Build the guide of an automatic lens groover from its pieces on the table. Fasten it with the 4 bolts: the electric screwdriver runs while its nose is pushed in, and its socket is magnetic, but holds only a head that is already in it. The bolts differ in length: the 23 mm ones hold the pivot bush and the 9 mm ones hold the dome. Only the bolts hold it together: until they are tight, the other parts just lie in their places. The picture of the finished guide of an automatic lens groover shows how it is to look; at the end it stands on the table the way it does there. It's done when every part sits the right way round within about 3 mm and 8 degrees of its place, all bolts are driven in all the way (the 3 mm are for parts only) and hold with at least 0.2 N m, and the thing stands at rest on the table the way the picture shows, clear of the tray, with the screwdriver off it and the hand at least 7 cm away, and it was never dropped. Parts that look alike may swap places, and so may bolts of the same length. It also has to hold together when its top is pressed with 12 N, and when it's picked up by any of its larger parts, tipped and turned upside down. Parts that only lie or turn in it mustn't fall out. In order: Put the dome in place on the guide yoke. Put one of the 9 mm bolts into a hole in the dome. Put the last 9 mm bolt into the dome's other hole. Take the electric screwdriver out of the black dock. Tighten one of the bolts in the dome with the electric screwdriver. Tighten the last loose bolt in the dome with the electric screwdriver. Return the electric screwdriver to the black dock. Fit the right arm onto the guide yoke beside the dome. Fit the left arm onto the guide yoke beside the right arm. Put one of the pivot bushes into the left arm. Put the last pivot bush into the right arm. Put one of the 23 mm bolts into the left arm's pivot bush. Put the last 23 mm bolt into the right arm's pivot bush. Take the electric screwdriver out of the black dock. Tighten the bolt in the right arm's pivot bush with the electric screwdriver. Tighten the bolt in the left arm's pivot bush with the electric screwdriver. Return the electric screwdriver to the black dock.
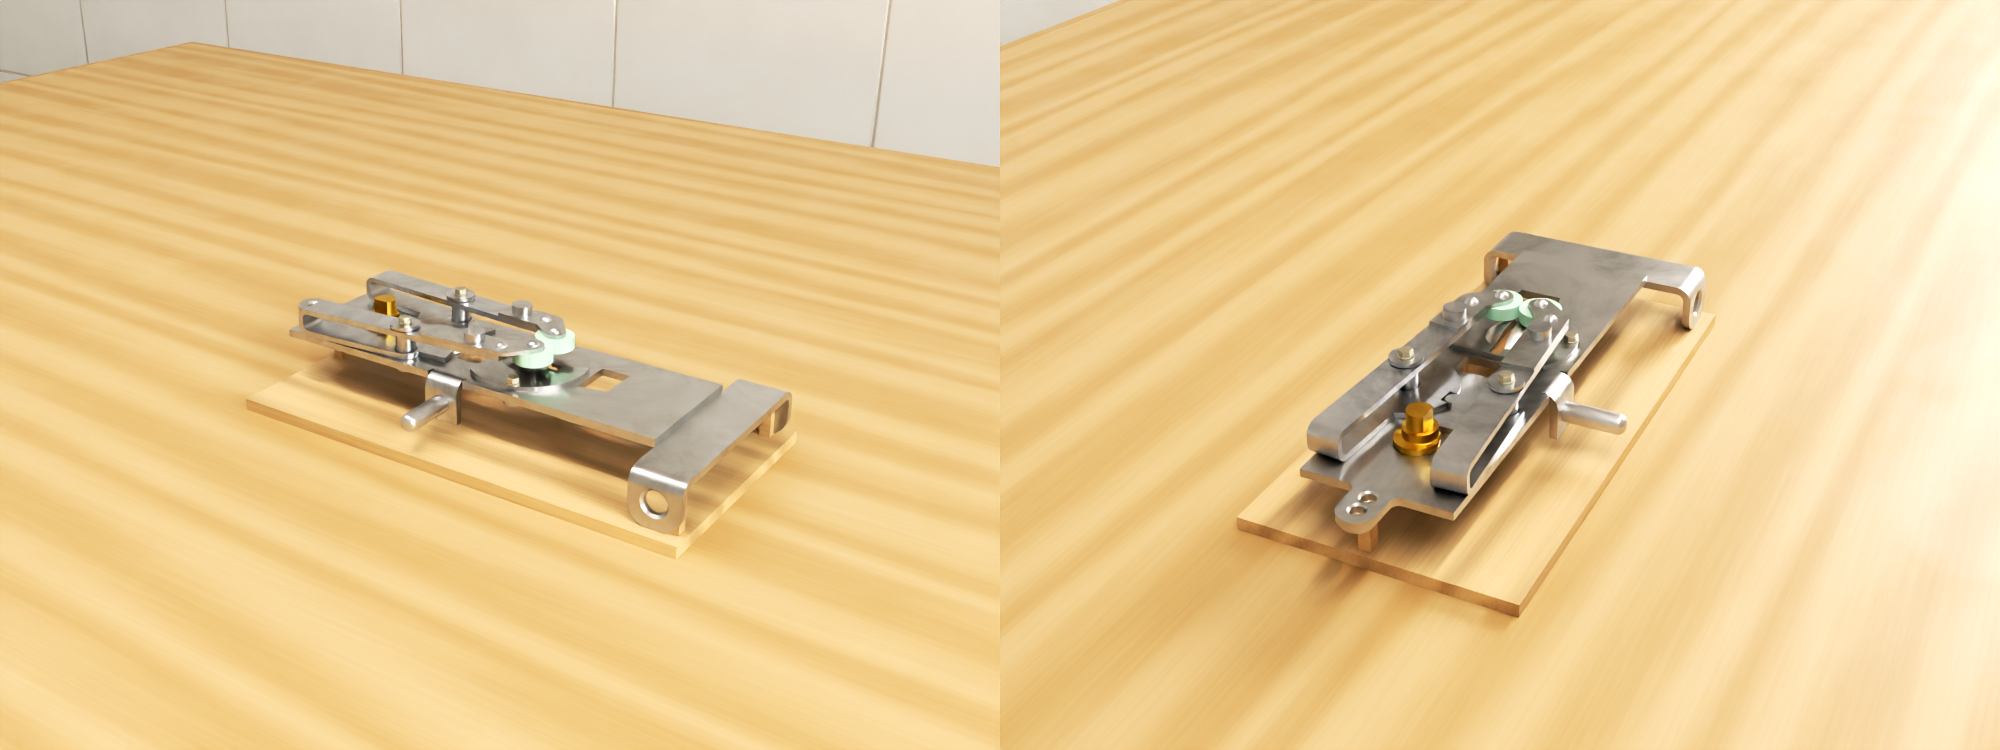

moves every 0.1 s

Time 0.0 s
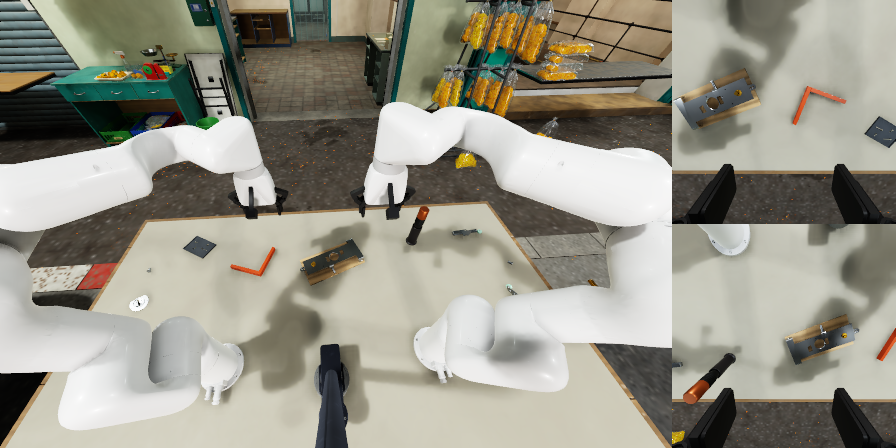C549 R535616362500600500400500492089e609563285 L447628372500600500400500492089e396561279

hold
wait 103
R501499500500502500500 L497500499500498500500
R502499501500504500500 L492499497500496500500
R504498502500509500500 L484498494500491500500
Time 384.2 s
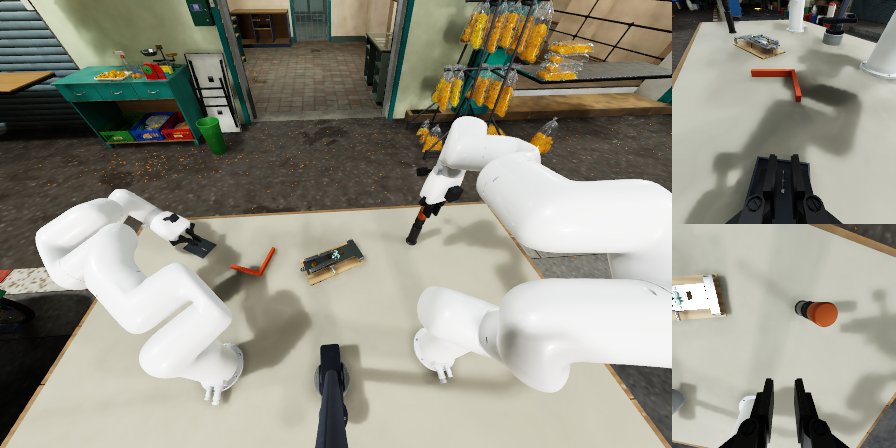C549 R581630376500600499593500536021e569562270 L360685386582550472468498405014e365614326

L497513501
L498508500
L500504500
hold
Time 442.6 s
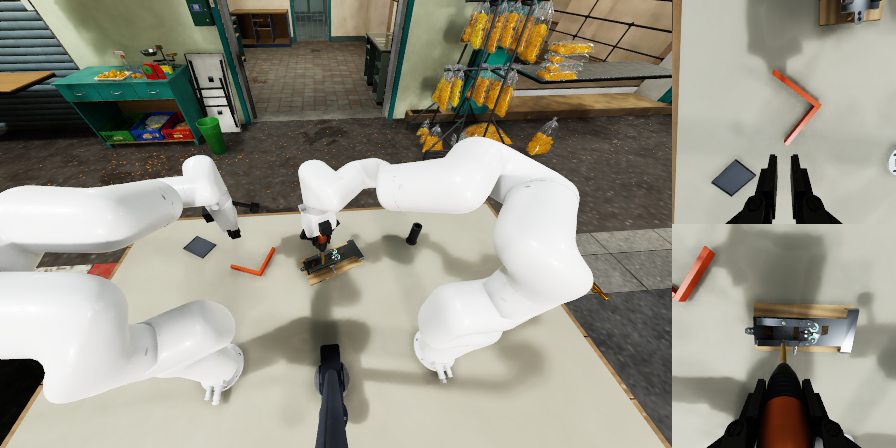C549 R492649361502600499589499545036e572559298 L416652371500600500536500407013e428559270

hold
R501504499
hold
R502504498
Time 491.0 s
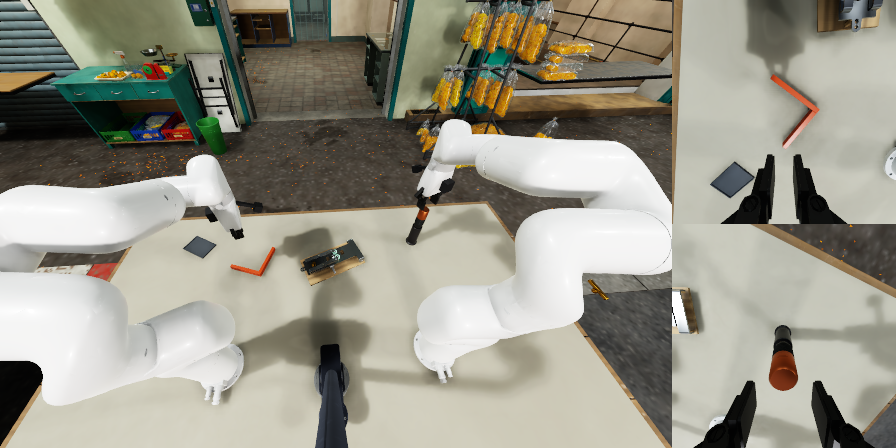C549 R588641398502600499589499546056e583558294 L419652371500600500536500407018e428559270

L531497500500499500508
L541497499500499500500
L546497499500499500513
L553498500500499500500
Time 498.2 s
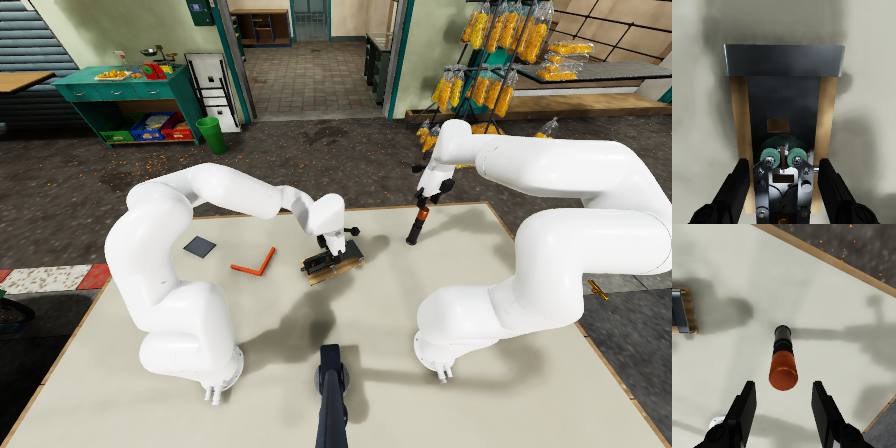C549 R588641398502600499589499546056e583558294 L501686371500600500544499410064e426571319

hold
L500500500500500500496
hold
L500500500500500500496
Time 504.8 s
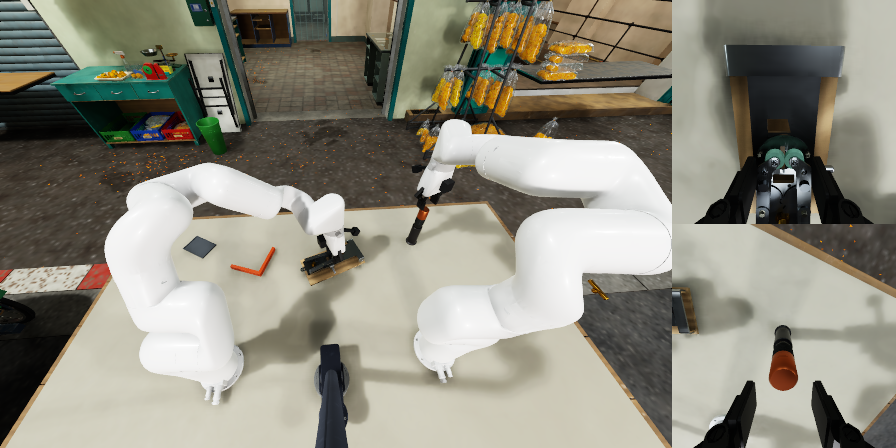C549 R588641398502600499589499546056e583558294 L501685371500600500544500410054e427571319

hold
hold
hold
L500496501
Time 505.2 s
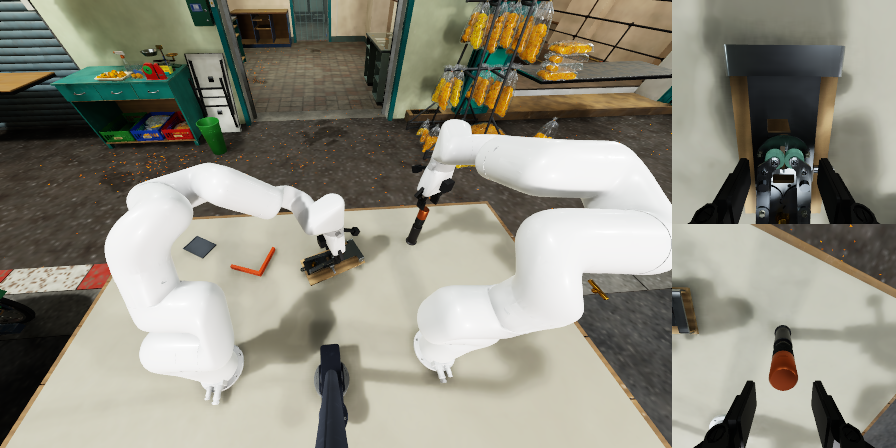C549 R588641398502600499589499546056e583558294 L501686371500600500544500410066e427571319

L500491501
L498482501
L494475499
L486467499
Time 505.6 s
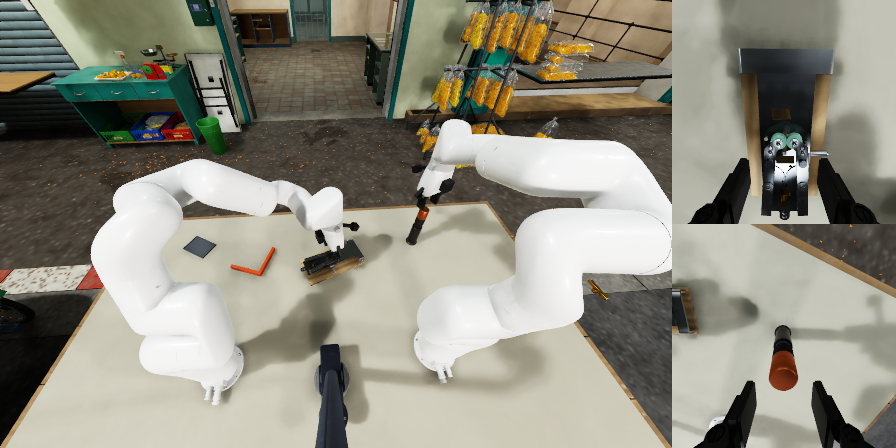C549 R588641398502600499589499546056e583558294 L500677371501600500544500410066e425568315

L478462499
L468461500
L460465499
L453471499
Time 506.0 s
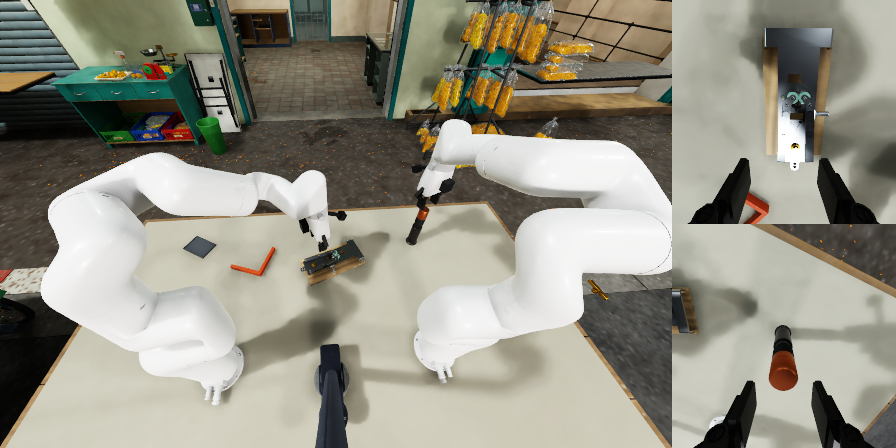C549 R588641398502600499589499546056e583558294 L488664371501600501544500410066e424561297

L450475500
L447479500
L447482501
L444486500
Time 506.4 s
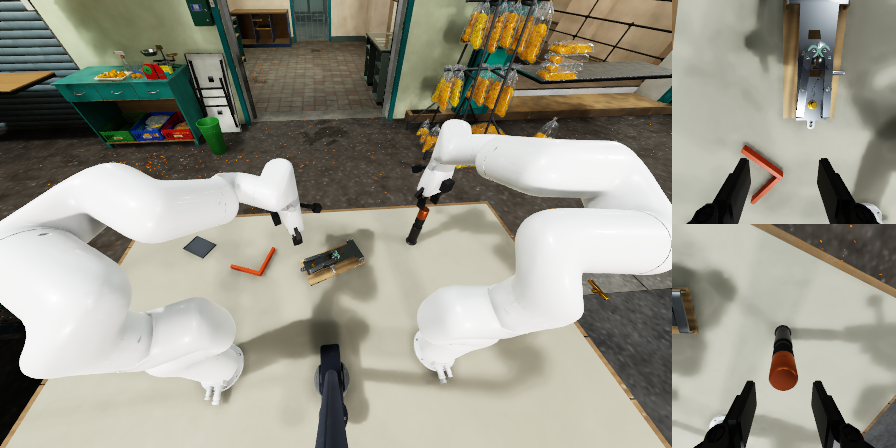C549 R588641398502600499589499546056e583558294 L465654371501600500544500410066e429559277

L444490500
L443494500
L442495501500500501500
L441498501e504501493
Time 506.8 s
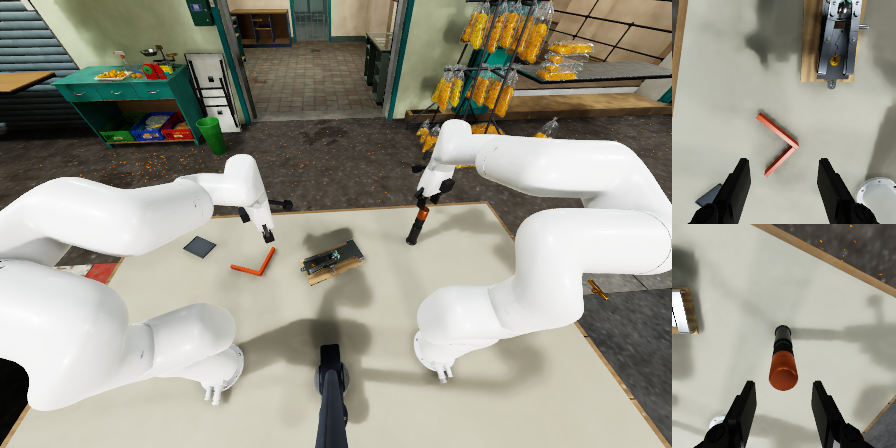C549 R588641398502600499589499546056e583558294 L441651371500600500544500410066e430559270

L443500501
L448501500
L455502500
L465502500
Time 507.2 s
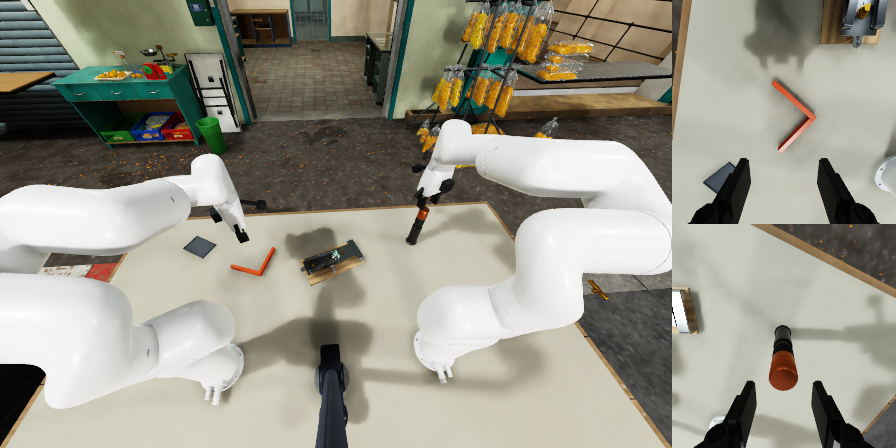C549 R588641398502600499589499546056e583558294 L420651371500600500544500410066e430559269

L478503500
L489501500
hold
hold
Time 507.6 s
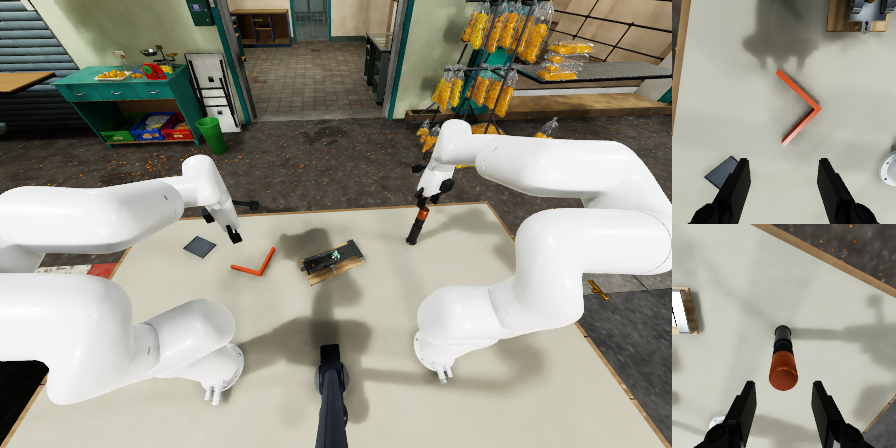C549 R588641398502600499589499546056e583558294 L416652371500600500544500410066e429559270

hold
hold
L500500500
hold
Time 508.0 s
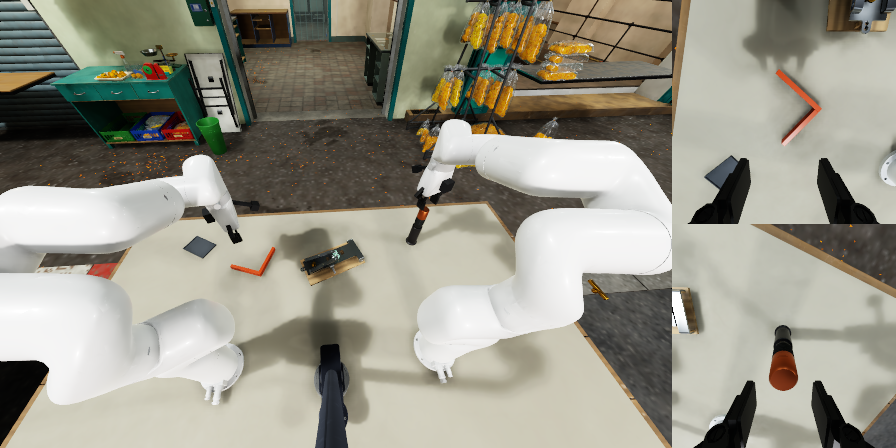C549 R588641398502600499589499546056e583558294 L416652371500600500544500410066e429559270

hold
hold
hold
hold
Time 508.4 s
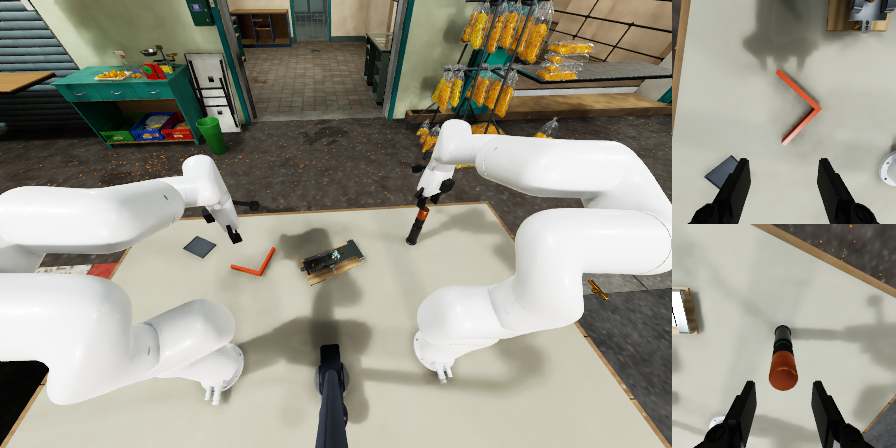C549 R588641398502600499589499546056e583558294 L416652371500600500544500410066e429559270

done
